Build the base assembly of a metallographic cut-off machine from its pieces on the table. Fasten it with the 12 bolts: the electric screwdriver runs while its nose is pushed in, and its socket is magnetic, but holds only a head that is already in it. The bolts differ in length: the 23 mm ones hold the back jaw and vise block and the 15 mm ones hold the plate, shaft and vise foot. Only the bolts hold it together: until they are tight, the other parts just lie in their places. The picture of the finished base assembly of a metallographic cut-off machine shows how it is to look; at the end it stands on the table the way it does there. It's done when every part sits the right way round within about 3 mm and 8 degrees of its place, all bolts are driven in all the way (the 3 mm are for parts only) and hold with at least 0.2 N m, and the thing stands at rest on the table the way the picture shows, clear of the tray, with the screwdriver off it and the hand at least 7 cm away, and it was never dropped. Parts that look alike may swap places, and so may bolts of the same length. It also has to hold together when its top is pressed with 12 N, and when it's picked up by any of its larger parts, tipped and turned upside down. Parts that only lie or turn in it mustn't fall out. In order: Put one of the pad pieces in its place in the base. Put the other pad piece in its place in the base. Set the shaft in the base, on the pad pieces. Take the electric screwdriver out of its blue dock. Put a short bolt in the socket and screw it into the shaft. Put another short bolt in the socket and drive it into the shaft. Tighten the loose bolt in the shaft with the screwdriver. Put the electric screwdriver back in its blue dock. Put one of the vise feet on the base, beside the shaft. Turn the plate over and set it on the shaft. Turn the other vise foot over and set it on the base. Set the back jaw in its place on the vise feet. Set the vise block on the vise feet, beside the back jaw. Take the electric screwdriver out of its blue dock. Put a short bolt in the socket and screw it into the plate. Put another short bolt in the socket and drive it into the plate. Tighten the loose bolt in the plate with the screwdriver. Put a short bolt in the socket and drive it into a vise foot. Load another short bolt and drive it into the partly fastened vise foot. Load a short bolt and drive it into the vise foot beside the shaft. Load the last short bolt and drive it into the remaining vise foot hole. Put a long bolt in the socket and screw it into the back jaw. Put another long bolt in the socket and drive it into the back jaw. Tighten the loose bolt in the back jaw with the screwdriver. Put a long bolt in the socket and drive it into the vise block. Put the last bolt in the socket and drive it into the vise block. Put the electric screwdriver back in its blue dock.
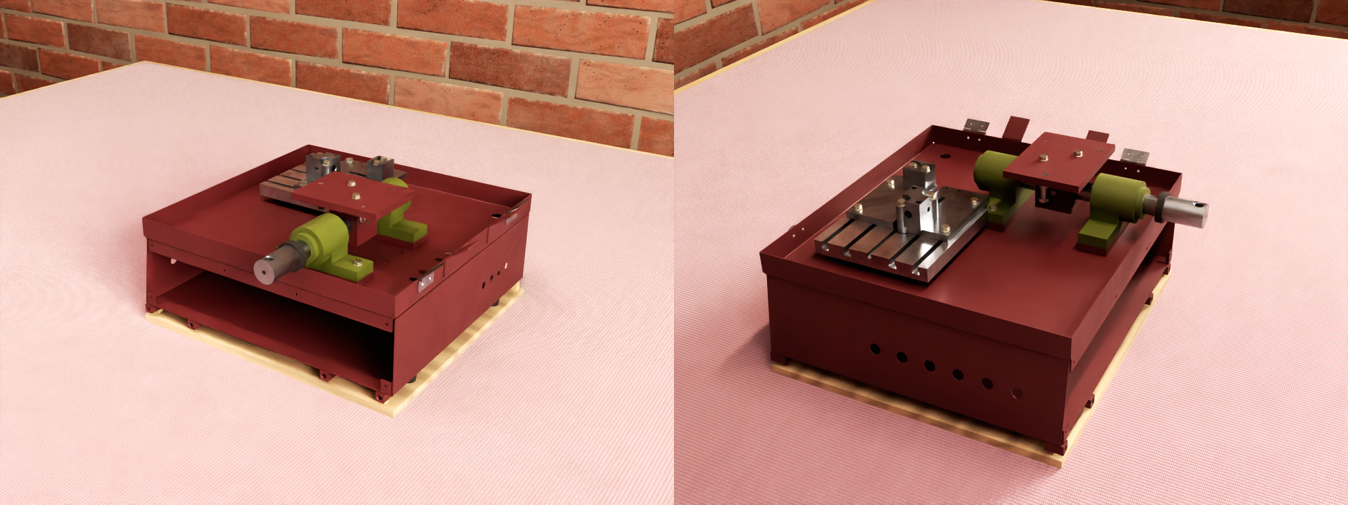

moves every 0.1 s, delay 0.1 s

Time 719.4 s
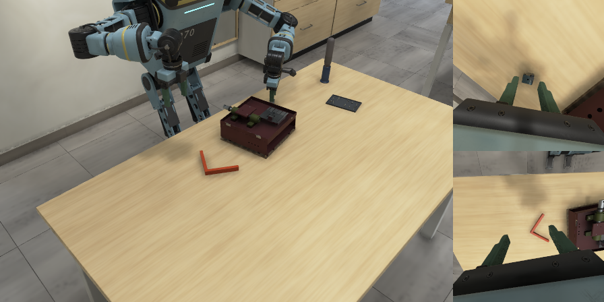C539 R452688554500600500557500582080e377641571 L553749659502599515473515405045e570685726

L507500498506497519500
L508499497507497523508
L509498496507496526500
L510497497507496527505
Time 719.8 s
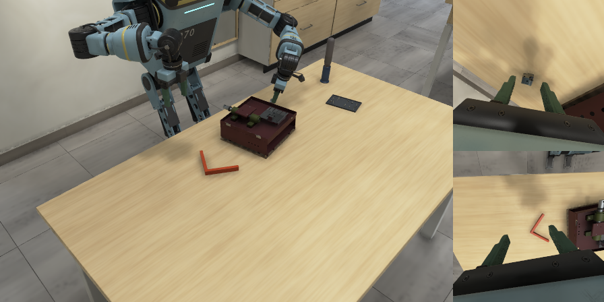C539 R452688554500600500557500582080e377641571 L555748658475594522473515405053e569685723

L510496498507496525500
L509496498506497521500
L506498499504498516500
L503500500503498510500
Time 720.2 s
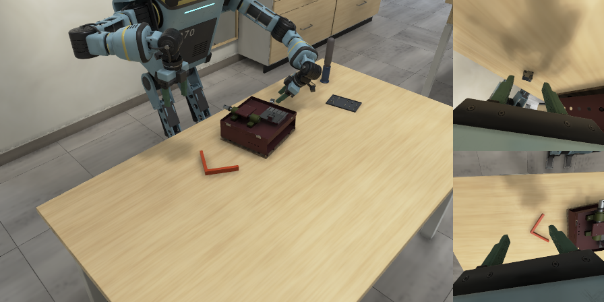C539 R452688554500600500557500582080e377641571 L559747657442576528472514405058e565686712

L501500500
L501500500500500501505
L500500500500500500500
hold
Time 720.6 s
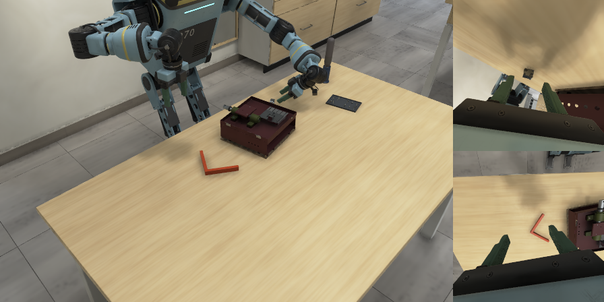C539 R452688554500600500557500582080e377641571 L560746657434569529472513405058e563686707

L500500500500500499497
hold
hold
hold
